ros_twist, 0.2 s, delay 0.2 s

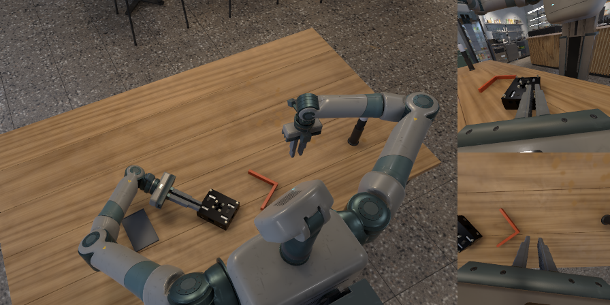R 473 -329 177, 0 0 -100, -17 -98 0, 21. L 484 76 72, -70 -67 -24, -70 72 2, 8. Base. Camera -162 278 1403, 50 -26 -83, -45 -90 1

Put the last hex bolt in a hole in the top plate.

right_twist: {linear: {x: 0.000, y: 0.000, z: 0.000}, angular: {x: 0.00, y: 0.00, z: 0.00}}
right_gripper: {position: 0.021}
left_twist: {linear: {x: 0.008, y: 0.007, z: -0.008}, angular: {x: -0.28, y: 0.26, z: 0.00}}
left_gripper: {position: 0.000}
cmd_vel: {linear: {x: 0.000, y: 0.000}, angular: {z: 0.00}}
